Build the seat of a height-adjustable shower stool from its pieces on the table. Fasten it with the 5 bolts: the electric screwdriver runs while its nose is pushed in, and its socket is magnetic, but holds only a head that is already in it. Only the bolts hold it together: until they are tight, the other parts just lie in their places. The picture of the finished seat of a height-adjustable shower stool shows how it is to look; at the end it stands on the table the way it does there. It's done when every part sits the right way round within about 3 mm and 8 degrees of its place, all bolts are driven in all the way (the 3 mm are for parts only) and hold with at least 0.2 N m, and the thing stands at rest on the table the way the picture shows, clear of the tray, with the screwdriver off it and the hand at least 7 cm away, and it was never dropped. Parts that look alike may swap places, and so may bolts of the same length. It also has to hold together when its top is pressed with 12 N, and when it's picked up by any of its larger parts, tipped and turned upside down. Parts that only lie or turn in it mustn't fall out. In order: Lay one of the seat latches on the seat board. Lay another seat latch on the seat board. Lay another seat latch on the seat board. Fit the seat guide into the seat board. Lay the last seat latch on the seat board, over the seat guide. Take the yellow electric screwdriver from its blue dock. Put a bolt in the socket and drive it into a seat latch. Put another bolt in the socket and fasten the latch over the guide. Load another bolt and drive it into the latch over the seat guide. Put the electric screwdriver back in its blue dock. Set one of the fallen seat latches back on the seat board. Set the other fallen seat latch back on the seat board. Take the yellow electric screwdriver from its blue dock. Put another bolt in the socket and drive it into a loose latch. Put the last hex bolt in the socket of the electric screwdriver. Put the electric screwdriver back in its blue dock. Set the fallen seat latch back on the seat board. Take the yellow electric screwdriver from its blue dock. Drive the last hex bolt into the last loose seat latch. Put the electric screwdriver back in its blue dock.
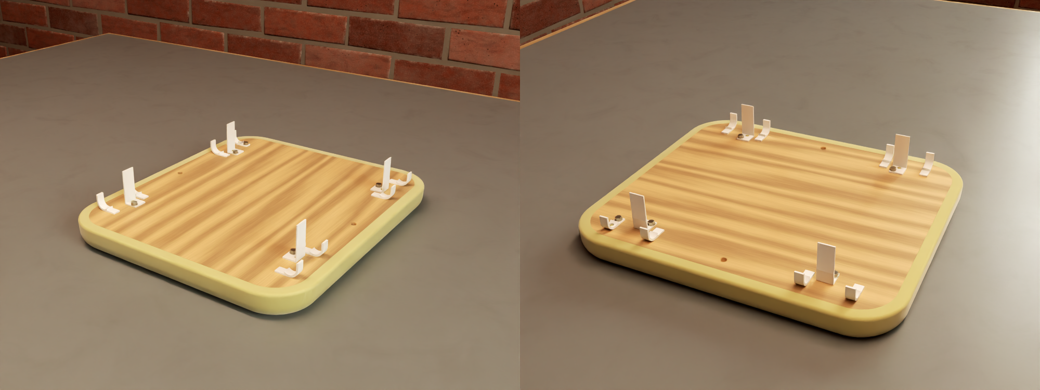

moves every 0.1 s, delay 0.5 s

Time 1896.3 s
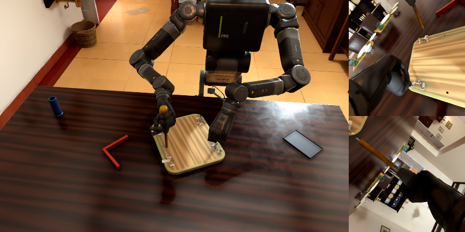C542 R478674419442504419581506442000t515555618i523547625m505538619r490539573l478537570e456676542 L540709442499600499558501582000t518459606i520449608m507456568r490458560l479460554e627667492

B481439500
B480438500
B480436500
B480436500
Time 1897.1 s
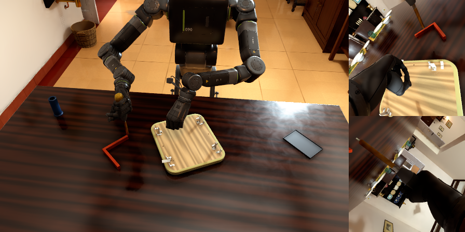C542 R434674438442504419581506442000t515555618i523547625m505538619r490539573l478537570e412676561 L496709461500600499558501582000t518459606i520449608m507456568r490458560l479460554e583667511

B483444500
B484448500
B485452500
B486457500
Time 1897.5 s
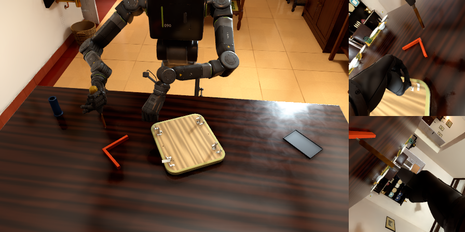C542 R407674449442504419581506442000t515555618i523547625m505538619r490539573l478537570e385676573 L469709473500600499558501582000t518459606i520449608m507456568r490458560l479460554e556667522

B487462500
B490468500
B492474500
B494480500
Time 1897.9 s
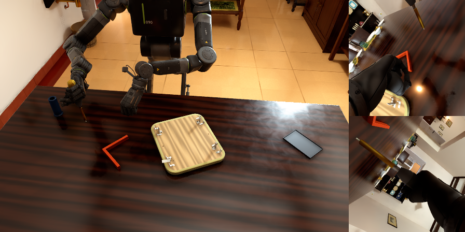C542 R383674460442504419581505442000t515555618i523547625m505538619r490539573l478537570e362676582 L445709483500600499558501582000t518459606i520449608m507456568r490458560l479460554e533667532

B496487500
B498494500
hold
hold
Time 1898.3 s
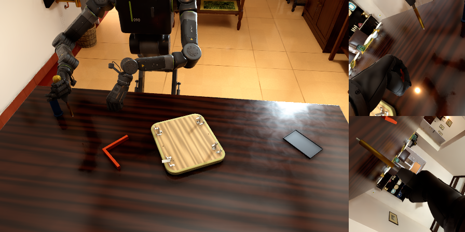C542 R367674467442504419581505442000t515555618i523547625m505538619r490539573l478537570e346676590 L429709490500600499558501582000t518459606i520449608m507456568r490458560l479460554e517668540

hold
hold
hold
hold
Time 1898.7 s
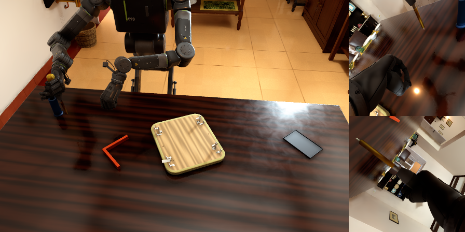C542 R361674469442504419581505442000t515555618i523547625m505538619r490539573l478537570e340676592 L423709493500600499558501582000t518459606i520449608m507456568r490458560l479460554e511668542

hold
hold
hold
hold
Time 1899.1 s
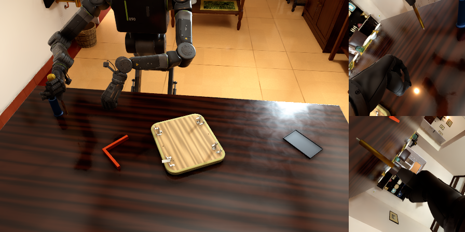C542 R362674469442504419581506442000t515555618i523547625m505538619r490539573l478537570e340676592 L424709492500600499558501582000t518459606i520449608m507456568r490458560l479460554e511667542

hold
hold
hold
hold
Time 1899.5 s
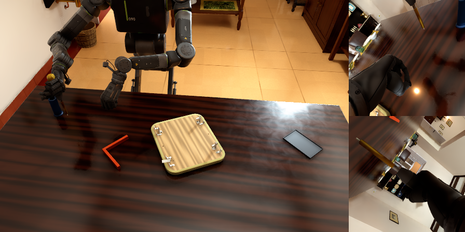C542 R362674469442504419581506442000t515555618i523547625m505538619r490539573l478537570e340676592 L424709492500600499558501582000t518459606i520449608m507456568r490458560l479460554e511667542

R496495507501501500500
R488491516501503500500
R478487526500504500500
R473486533500505500500
R470484536500506501500
R470484535501506501500
R469485534501506501500
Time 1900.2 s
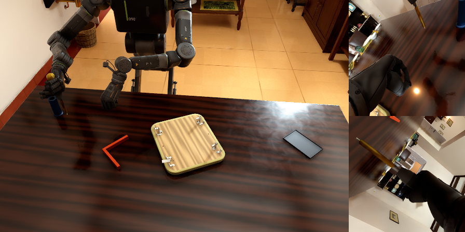C542 R360673471441504419581506441000t515555618i523547625m505538619r490539573l478537570e339675593 L424709492500600499558501582000t518459606i520449608m507456568r490458560l479460554e511667542

R469486534500507501500
R475488529500506501500
R482491522501504500500
R490494512
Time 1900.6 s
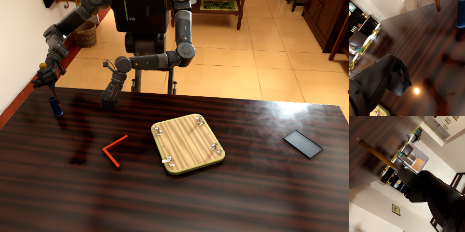C542 R348668485435503424576506436000t515555618i523547625m505538619r490539573l478537570e331671605 L424709493500600499558501582000t518459606i520449608m507456568r490458560l479460554e511667542

R497497505500501500500
R501498501500501500500
hold
hold
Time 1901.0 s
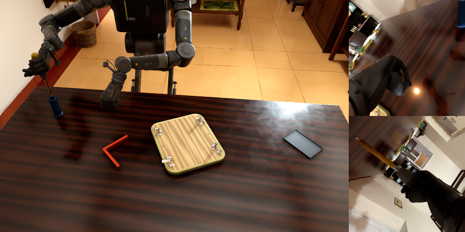C542 R336663498430502429571508430000t515555618i523547625m505538619r490539573l478537570e324662618 L424709493500600499558501582000t518459606i520449608m507456568r490458560l479460554e511667542

R501498502
hold
hold
hold
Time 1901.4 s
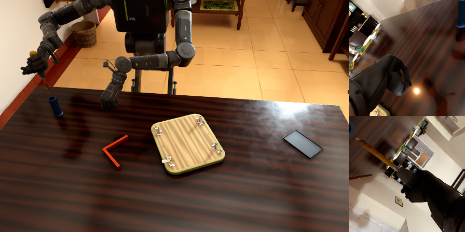C542 R334662499429502430570508429000t515555618i523547625m505538619r490539573l478537570e322659621 L424709492500600499558501582000t518459606i520449608m507456568r490458560l479460554e511667542

hold
hold
hold
hold
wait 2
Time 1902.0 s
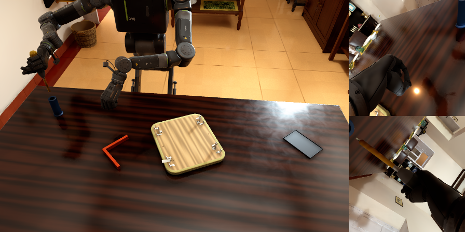C542 R334662500429502430570508429000t515555618i523547625m505538619r490539573l478537570e322659621 L424709492500600499558501582000t518459606i520449608m507456568r490458560l479460554e511667542

hold
hold
hold
hold
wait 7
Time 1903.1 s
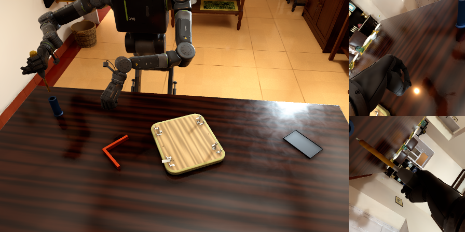C542 R334662500429502430570508429000t515555618i523547625m505538619r490539573l478537570e322659621 L424709492500600499558501582000t518459606i520449608m507456568r490458560l479460554e511667542

hold
hold
hold
hold
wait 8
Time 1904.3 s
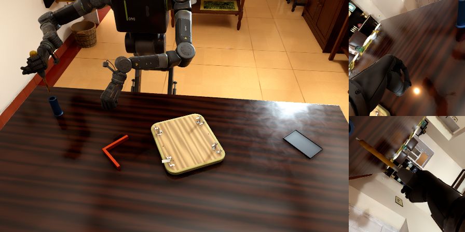C542 R334662500429502430570508429000t515555618i523547625m505538619r490539573l478537570e322659621 L424709492500600499558501582000t518459606i520449608m507456568r490458560l479460554e511667542

hold
hold
hold
hold
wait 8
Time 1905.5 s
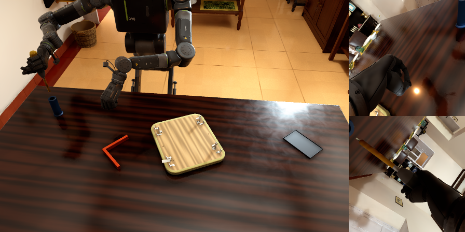C542 R334662500429502430570508429000t515555618i523547625m505538619r490539573l478537570e322659621 L424709492500600499558501582000t518459606i520449608m507456568r490458560l479460554e511667542

hold
R502505500
R503515498500500500500
R503519497
R501516499
R501513501
R501511501
R502507501
hold
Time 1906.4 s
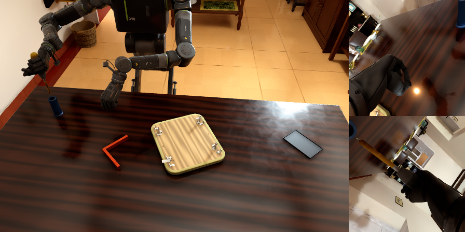C542 R334665499429502430570508429000t515555618i523547625m505538619r490539573l478537570e323662621 L424709493500600499558501582000t518459606i520449608m507456568r490458560l479460554e511667542

hold
hold
hold
hold
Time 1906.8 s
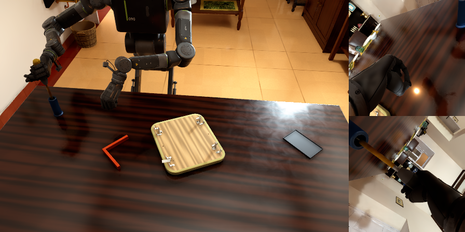C542 R334672498429502430570508429000t515555618i523547625m505538619r490539573l478537570e326667621 L424709492500600499558501582000t518459606i520449608m507456568r490458560l479460554e511667542

R501498501
R501505501
R501516501
R501524501
R502526501
R502525501
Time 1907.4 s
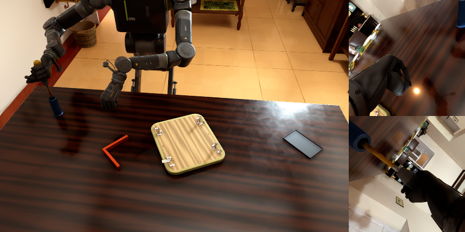C542 R335673498429502430570508429000t515555618i523547625m505538619r490539573l478537570e326668621 L424709492500600499558501582000t518459606i520449608m507456568r490458560l479460554e511667542

R502525501
R501519501
R501512501
R501507501
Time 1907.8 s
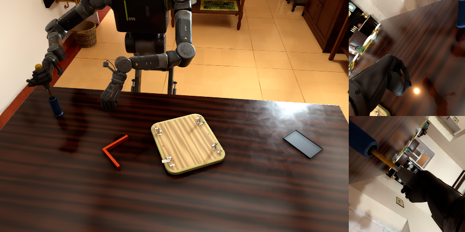C542 R335680498429502430570508429000t515555618i523547625m505538619r490539573l478537570e328672622 L424709492500600499558501582000t518459606i520449608m507456568r490458560l479460554e511667542

R502506501t502510495
R501504501
hold
hold
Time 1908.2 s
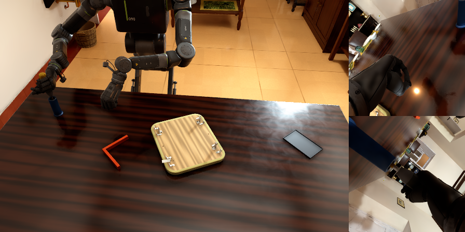C542 R335690498429502430570508429000t515555618i523547625m505538619r490539573l478537570e334680624 L424709492500600499558501582000t518459606i520449608m507456568r490458560l479460554e511667542

hold
hold
hold
hold
